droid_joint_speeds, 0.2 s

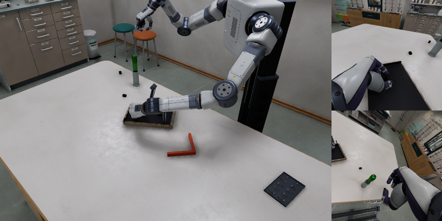R joints 41 41 -11 113 48 -103 17, 549 -300 340, 0 0 -100, 99 17 0, 9, tips 17 30 106, 18 65 108, 6 44 74, -10 40 66, -21 39 59. L joints 46 30 -59 58 103 -39 -11, 642 112 53, -19 -62 -76, -95 31 -1, 7, tips 15 -32 124, 15 -63 125, 6 -45 62, -10 -43 56, -22 -42 51. Torso joints 747. Base. Camera 718 1217 856, -16 -79 -59, -98 19 0

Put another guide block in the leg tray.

[0.00, 0.00, 0.00, 0.00, 0.00, 0.00, 0.00, 0.90, 0.000, 0.000, 0.000, 0.000, 0.000, 0.000, 0.000, 0.000, 0.000, 0.000, 0.000, 0.000, 0.000, 0.000, 0.000, -0.03, -0.04, 0.03, -0.07, 0.02, 0.00, -0.08, 1.00, 0.007, 0.000, 0.000, 0.000, 0.000, 0.000, 0.000, 0.000, 0.000, 0.000, 0.000, 0.000, 0.000, 0.000, 0.000, 0.000, 0.000, 0.000, 0.00]
